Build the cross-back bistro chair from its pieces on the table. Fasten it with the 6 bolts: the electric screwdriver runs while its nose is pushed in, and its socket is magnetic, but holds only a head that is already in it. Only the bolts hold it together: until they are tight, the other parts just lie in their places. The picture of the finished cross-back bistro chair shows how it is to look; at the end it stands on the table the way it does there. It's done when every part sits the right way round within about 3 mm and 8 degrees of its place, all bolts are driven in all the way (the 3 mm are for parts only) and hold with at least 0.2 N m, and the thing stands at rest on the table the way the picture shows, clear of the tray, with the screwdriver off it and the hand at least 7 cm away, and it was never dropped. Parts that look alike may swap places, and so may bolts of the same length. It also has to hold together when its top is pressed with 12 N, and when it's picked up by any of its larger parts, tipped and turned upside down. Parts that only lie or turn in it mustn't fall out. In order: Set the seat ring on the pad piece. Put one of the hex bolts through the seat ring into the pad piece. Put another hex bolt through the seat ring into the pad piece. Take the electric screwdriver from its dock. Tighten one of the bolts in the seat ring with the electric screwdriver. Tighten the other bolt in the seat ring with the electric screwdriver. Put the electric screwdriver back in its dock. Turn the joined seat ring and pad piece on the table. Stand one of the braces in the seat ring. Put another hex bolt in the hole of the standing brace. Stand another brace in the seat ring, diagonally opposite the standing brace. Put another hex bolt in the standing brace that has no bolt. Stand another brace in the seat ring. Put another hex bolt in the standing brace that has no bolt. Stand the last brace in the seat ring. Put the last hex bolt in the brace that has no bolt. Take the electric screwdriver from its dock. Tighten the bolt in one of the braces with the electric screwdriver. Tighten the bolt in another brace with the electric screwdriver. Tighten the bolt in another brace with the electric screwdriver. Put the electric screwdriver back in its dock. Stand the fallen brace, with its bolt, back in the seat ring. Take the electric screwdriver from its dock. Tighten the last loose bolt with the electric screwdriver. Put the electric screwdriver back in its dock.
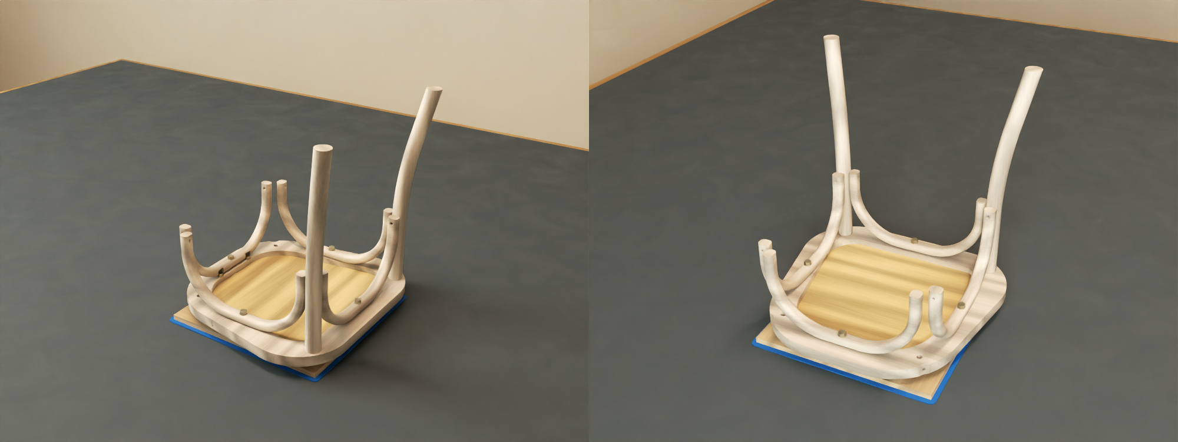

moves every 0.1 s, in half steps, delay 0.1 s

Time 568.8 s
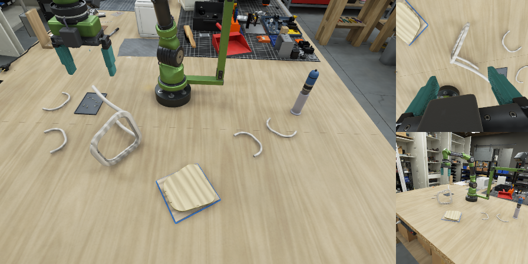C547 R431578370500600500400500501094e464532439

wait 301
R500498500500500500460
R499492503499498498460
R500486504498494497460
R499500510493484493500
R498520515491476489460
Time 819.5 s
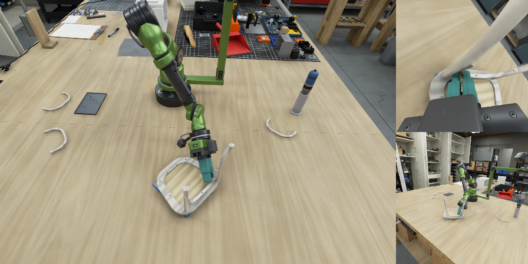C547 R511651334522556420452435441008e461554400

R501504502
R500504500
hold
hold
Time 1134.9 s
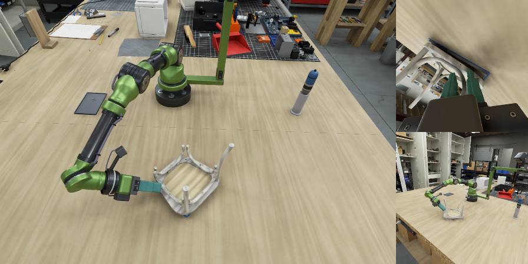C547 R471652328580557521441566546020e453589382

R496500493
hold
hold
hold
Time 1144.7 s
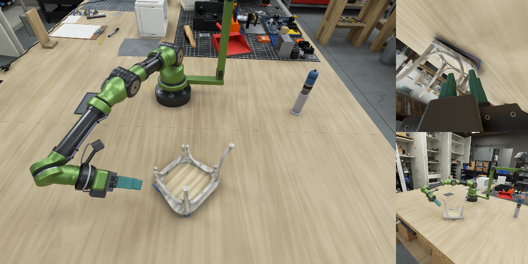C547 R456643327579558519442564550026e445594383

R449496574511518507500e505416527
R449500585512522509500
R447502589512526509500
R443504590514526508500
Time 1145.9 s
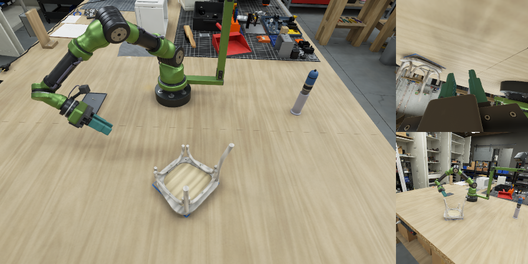C547 R420644382574567494476536590026e439560403

R443502587515526502500
R442502588515526502500e466506521
R443502590517526501500
R445504590517528501500
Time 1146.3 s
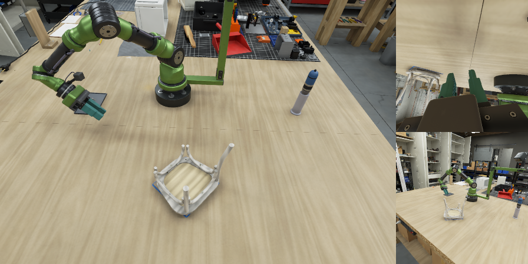C547 R408644401571569487494524597026e432560409

R447504589516528499500
R447502589516528499500
R445502590518526498500
R444502589517526497500
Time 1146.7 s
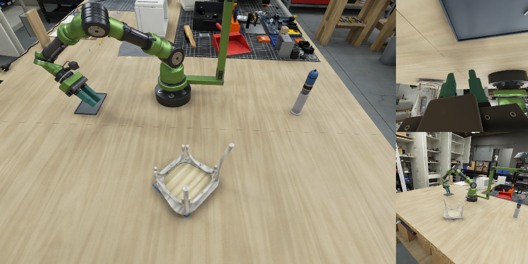C547 R396645421568571480516512598026e423562416

R445506586515524498500e449536536
R448512579511522498500e453550522
R461526559509516499500e459560506
R477538538506510499500
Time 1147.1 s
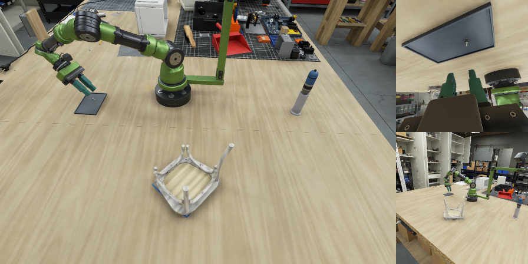C547 R384647439566571476533502594026e412570423

R489536516
R496528505
R499518498
hold
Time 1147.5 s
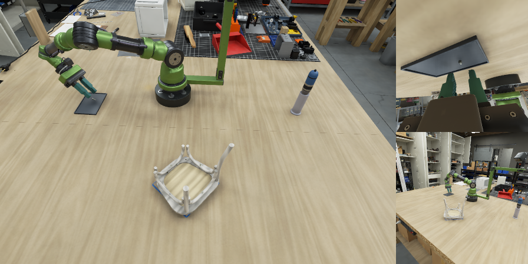C547 R382654442566571475536500593026e407578425

R502502499
hold
R500500500
hold
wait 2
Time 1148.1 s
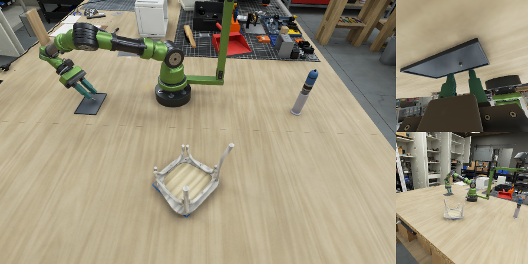C547 R382654442565571475535500594026e407579424

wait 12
R500500500500500500489
R498506501
R497516502e496516493
R499518503
R501516502e498518489
R501512502
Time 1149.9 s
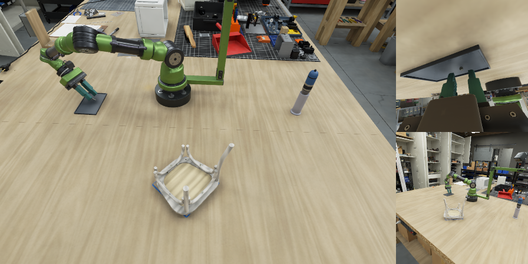C547 R382657442565571475535500594017e406581424

R500508500e499516491
hold
hold
R500500500501500502484
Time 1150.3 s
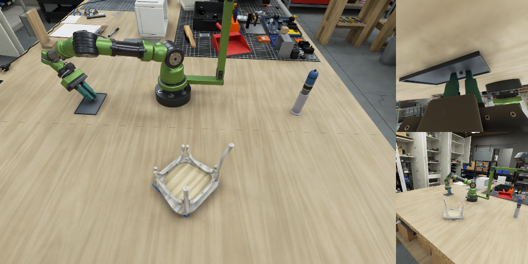C547 R382658443565571475535500593015e406584422

hold
R500500500500500500500
hold
hold
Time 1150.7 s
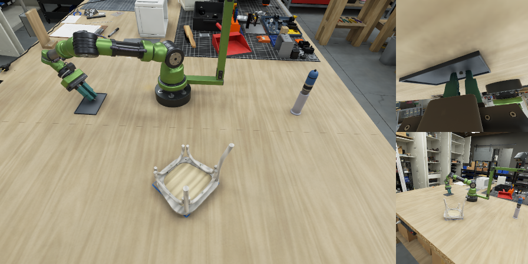C547 R382658443565572475536500593010e406584421

hold
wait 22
R500496500
R500480500
R502460499
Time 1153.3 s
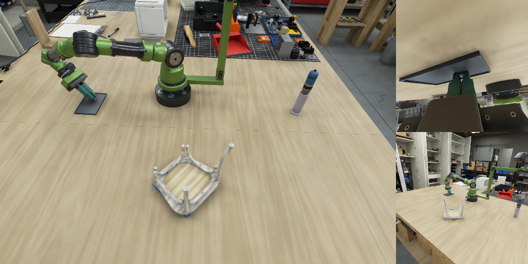C547 R382658443565572475536500593006e406584422

R501436494501498502500
R503418489
R505406481504494502500e535436499
R507402477505492504500
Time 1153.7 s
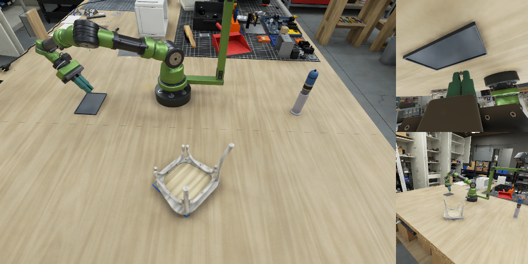C547 R382645442564573476535500594006e410574423

R509400473505492504500
R510400470505494504500
R507402463504492507500e548444505
R507404458505490508500
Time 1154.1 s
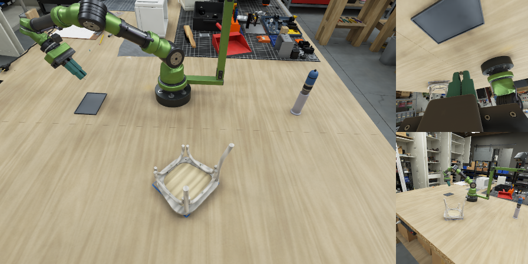C547 R384623436562576483529497596006e420559423

R510410451508486509500e550448516
R515418444508484514500
R523432434509480518500
R530450427511478521500
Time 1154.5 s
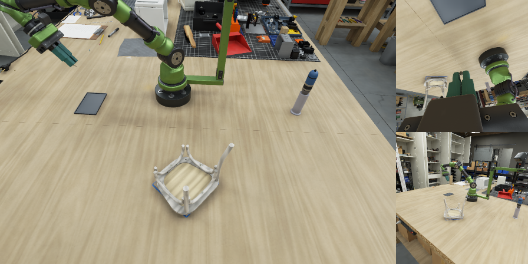C547 R386604425557582493520494598006e431549425

R533472423510476524500
R534490422509474525500
R535500424506474525500
R537502423504476526500
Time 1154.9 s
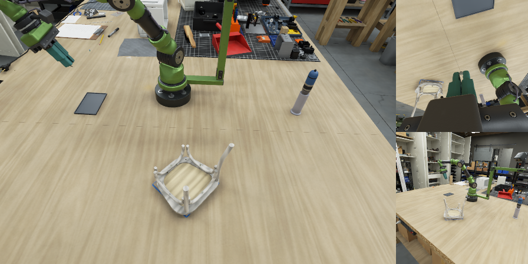C547 R393596409541591509503489599006e446544419

R540502421502476527500
R545502418501476528500
R547504417499476529500
R549502416496476528500e564494498
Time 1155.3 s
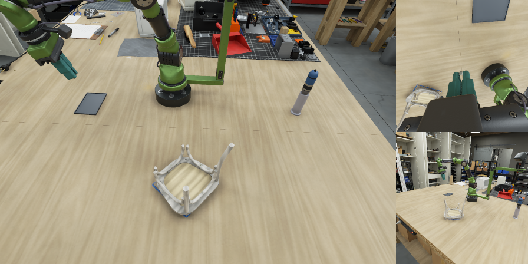C547 R402597392519597517487485598006e461541416

R555500414495474526500
R558498415492476526500
R558498415490476525500
R561498415489476523500
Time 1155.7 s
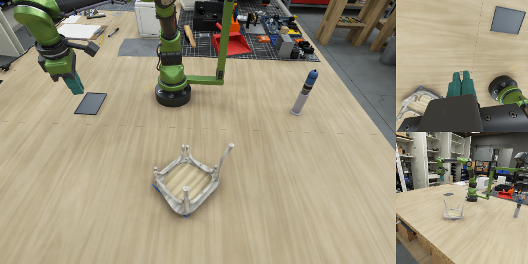C547 R414597373495599515473484595006e474540417

R566500421489476523500
R571500425486476523500
R575500428483476522500
R580500427482476520500
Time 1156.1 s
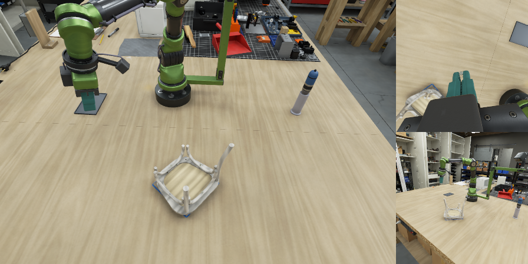C547 R428597356476597504458486590006e484540419

R582504431483476518500e547506511
R583512437483478518500
R585524443482478516500
R583538448482478513500
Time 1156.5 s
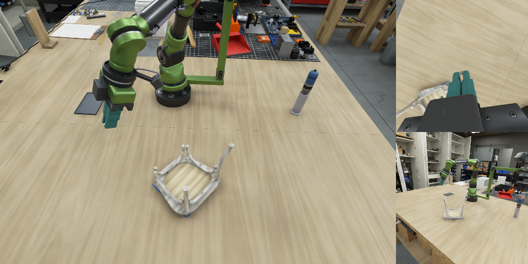C547 R446598341462592486445490583006e494541422

R575554458483482511500
R569568467485484507500
R561578474487486506500
R555586478489490505500
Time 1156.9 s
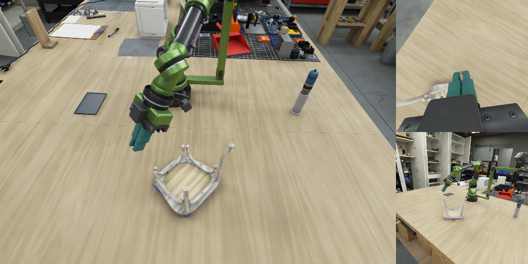C547 R463609331458585469434495575006e503544423

R551590483490492504500
R548592487492492503500e534532483
R546594490492492503500
R540590492493492504500
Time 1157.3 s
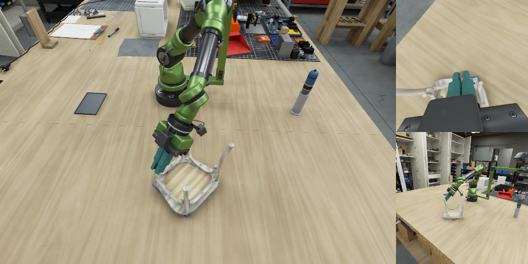C547 R474629327458581460429498571006e512551420

R534578493495494503500
R524562497497496499500
R511544498
R502528499
